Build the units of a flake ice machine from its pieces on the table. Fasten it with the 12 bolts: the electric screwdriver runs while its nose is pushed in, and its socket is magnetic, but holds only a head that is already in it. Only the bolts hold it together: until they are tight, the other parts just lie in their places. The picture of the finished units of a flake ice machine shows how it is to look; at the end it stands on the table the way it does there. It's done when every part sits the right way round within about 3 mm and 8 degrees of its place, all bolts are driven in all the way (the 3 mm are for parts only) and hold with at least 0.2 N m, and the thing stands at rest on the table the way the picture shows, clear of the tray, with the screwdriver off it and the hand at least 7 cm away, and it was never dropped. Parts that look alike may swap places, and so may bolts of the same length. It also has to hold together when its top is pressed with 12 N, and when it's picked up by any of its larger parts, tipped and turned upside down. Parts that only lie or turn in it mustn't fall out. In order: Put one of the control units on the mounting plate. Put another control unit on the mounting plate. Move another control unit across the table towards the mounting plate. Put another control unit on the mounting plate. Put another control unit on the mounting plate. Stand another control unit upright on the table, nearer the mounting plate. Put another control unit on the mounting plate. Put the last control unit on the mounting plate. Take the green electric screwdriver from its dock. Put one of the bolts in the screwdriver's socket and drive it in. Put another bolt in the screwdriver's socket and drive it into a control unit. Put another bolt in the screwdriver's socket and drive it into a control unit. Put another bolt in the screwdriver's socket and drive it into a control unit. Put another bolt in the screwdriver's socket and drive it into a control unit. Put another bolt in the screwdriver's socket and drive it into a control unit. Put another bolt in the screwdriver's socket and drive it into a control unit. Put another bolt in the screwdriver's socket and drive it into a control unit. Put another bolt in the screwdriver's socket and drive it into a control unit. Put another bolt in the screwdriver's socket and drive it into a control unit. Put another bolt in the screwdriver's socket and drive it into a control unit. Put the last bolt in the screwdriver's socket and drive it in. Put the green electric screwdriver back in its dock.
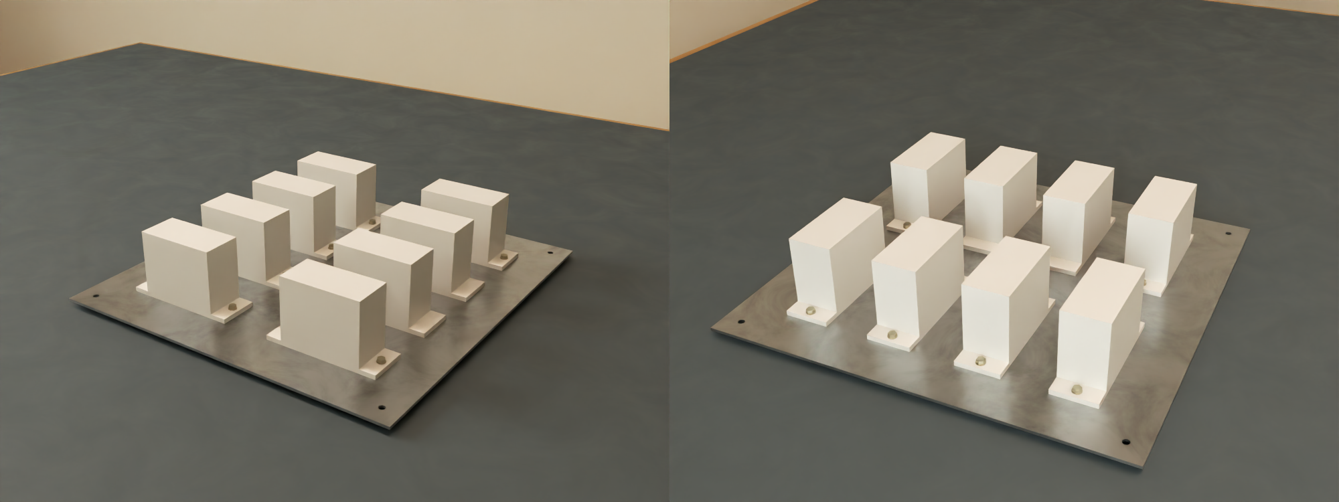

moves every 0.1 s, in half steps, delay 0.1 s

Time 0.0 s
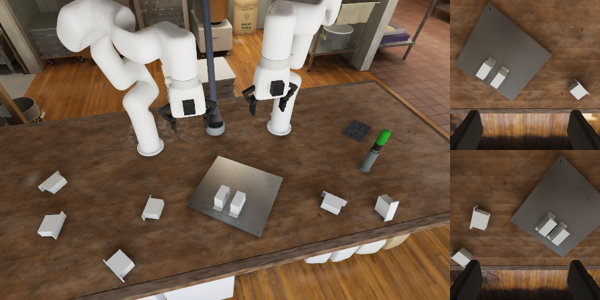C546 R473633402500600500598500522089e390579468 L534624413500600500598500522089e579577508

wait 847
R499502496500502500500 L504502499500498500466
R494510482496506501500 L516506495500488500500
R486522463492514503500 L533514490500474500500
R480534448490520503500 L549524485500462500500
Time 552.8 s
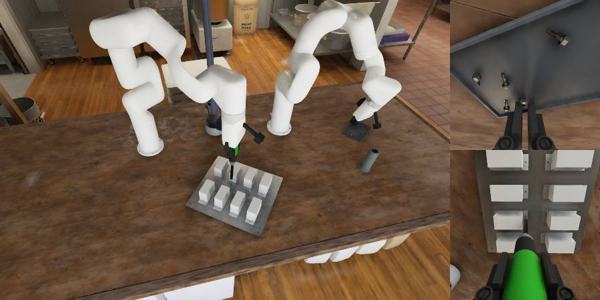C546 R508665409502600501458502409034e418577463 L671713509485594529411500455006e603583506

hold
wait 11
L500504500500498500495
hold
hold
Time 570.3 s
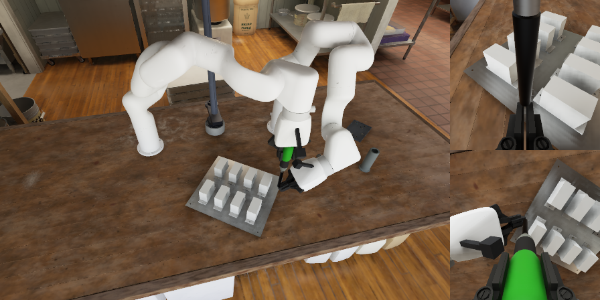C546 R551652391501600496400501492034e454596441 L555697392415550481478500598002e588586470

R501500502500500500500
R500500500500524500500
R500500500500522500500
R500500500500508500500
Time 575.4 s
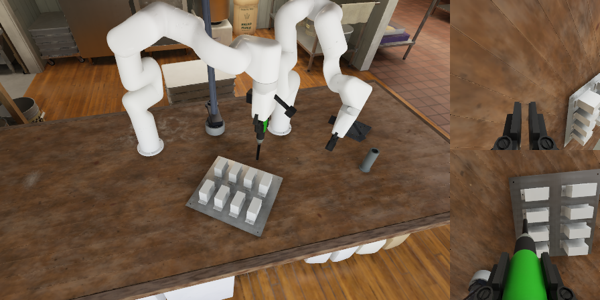C546 R532646420504600498453500412034e429579457 L617698447464582455458443430008e568576506

R496574505 L556500553521440514500
R500562500 L556500553521438514500
R502544499 L556500553521438514500
R500538500 L558498559519432515500
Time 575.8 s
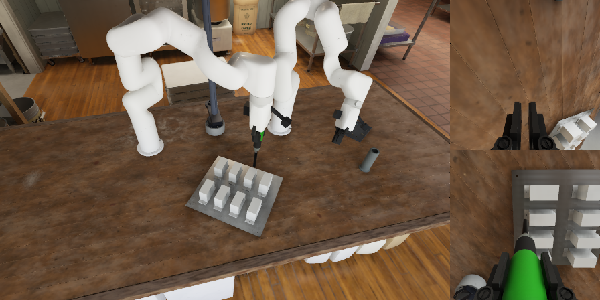C546 R532660422504600498458500409034e430579457 L629698459475586455500453412008e568576507

R500520500 L557500560518432517500
L561502562516432518500
L563504562515428516500
L559502560514428515500
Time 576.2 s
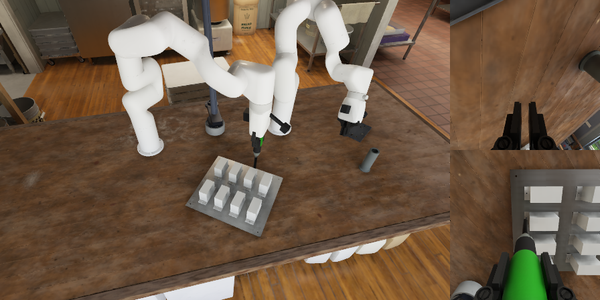C546 R532665421504600499458500409034e431580456 L642698472487589457551469420008e570576506

L559500563512428516500
L562500563511426517500
L563502565508424517500
L559500560507426515500
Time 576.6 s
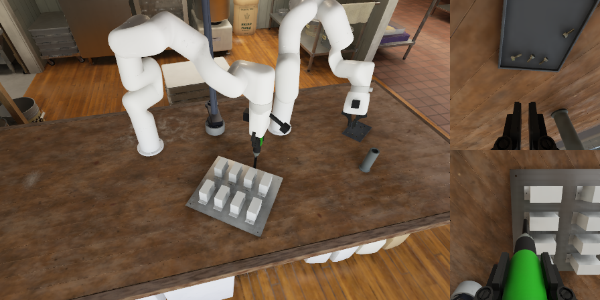C546 R532665421504600499458500409034e431580456 L656698486498592461589484458008e575576505

L563498562505424514500
L561500556504430512500
L557502554503436510500
L544504544502446509500
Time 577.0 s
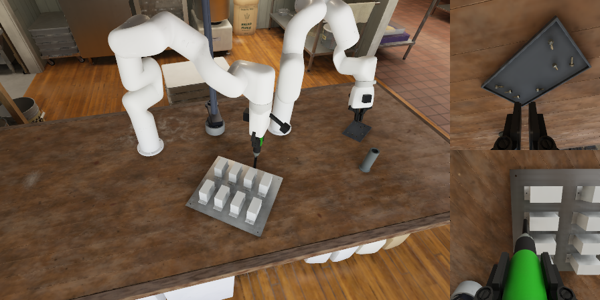C546 R532665421504600498458500409034e431580456 L669699499509594466599495511008e583577504

L532510531502462506500
L522518521501476504500
L510516510500488503500
L504506505500496500500
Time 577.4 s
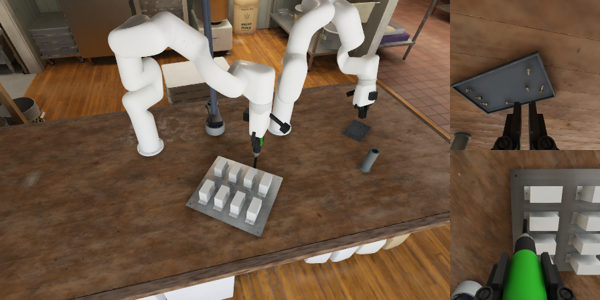C546 R532665421504600498458500409034e431580456 L677701507513595470591500541008e590578504

hold
hold
hold
hold
hold
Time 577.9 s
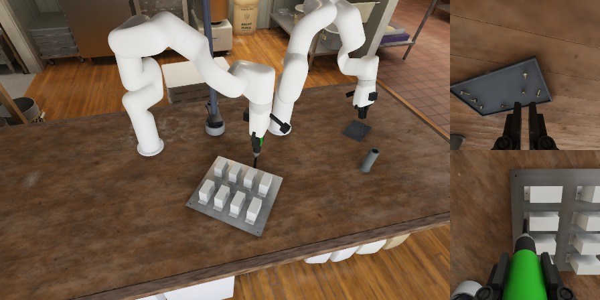C546 R532665421504600499458500409034e431580456 L677702507513595471591500542008e591579504

hold
hold
hold
hold
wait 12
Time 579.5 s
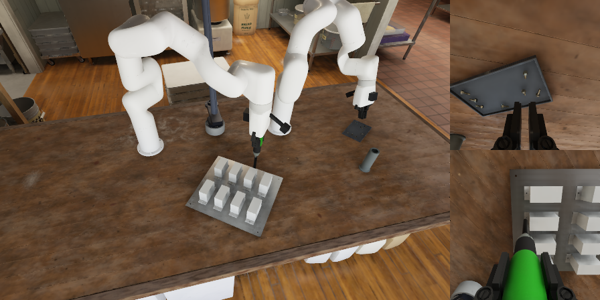C546 R532665421504600499458500409034e431580456 L677702507513595471591500542008e591579504

hold
hold
hold
hold
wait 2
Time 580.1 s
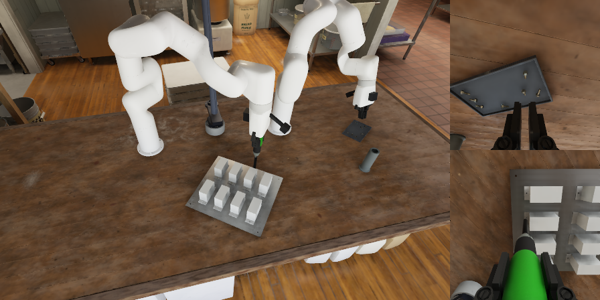C546 R532665421504600499458500409034e431580456 L677702507513595471591500542008e591579504

hold
hold
hold
hold
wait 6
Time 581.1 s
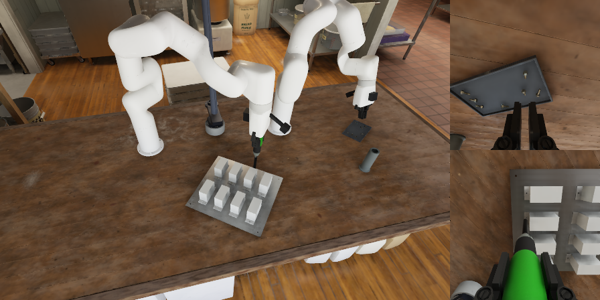C546 R532665421504600499458500409034e431580456 L677702507513595471591500542008e591579504

hold
hold
hold
hold
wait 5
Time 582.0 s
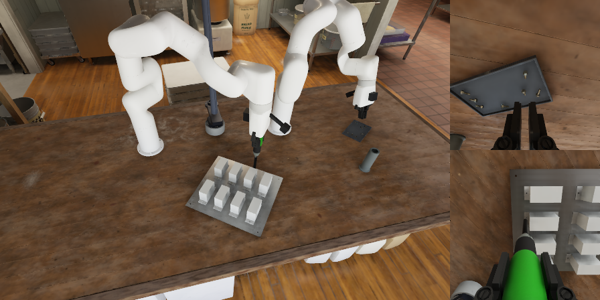C546 R532665421504600499458500409034e431580456 L677702507513595471591500542008e591579504

hold
hold
hold
hold
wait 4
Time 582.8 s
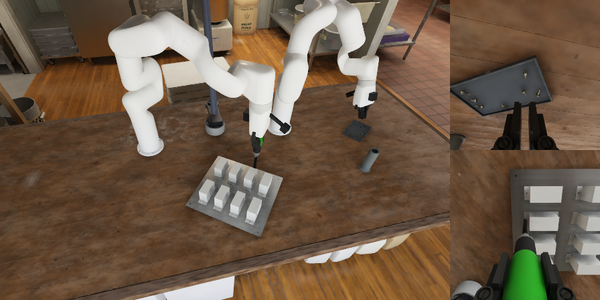C546 R532665421504600499458500409034e431580456 L677702507513595471591500542008e591579504

hold
hold
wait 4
L500502500
R499500498 L498510501
